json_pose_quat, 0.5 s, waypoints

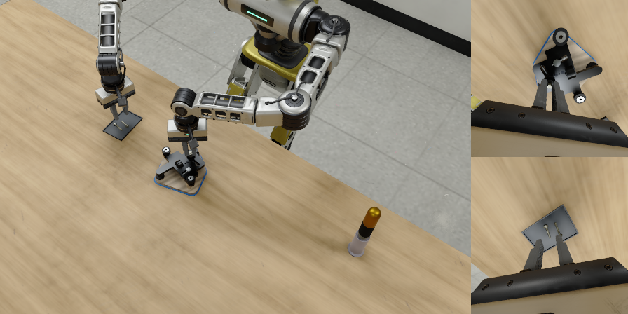R 486 -254 57, 0 0 -100, 97 -23 0, 26. L 480 37 83, 0 3 -100, 64 -77 -2, 11. Base. Camera 1108 647 1228, -49 -34 -80, -60 80 2
{"right": {"position": [0.486, -0.254, 0.057], "rotation": [0.002, 0.785, 0.620, 0.001], "gripper": 0.026}, "left": {"position": [0.480, 0.037, 0.083], "rotation": [0.015, -0.940, -0.340, -0.006], "gripper": 0.011}, "base": [0.000, 0.000, 0.000]}

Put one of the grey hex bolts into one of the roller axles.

{"left": {"position": [0.480, 0.037, 0.079], "rotation": [0.016, -0.761, -0.648, 0.000], "gripper": 0.000}}
